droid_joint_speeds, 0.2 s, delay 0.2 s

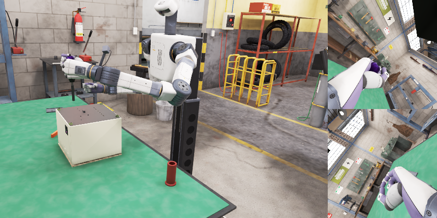R joints -19 11 22 103 135 -23 -19, 490 -366 193, 75 63 22, 64 -77 0, 0, tips 17 38 106, 19 50 107, 7 43 68, -10 41 61, -21 40 55. L joints 52 47 -31 73 135 -35 17, 713 271 473, 18 -98 8, -97 -19 -11, 0, tips 35 -64 102, 20 -38 68, 5 -36 67, -9 -32 63, -22 -31 61. Torso joints 739. Base. Camera 906 1425 655, -48 -81 -32, -87 49 5

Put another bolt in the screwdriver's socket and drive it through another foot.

[0.00, 0.00, 0.00, 0.01, 0.00, 0.00, 0.00, 1.00, 0.000, 0.000, 0.000, 0.000, 0.000, 0.000, 0.000, 0.000, 0.000, 0.000, 0.000, 0.000, 0.000, 0.000, 0.000, 0.00, 0.00, 0.00, 0.00, 0.00, 0.00, 0.00, 1.00, 0.000, 0.000, 0.000, 0.000, 0.000, 0.000, 0.000, 0.000, 0.000, 0.000, 0.000, 0.000, 0.000, 0.000, 0.000, 0.000, -0.002, 0.020, -0.06]
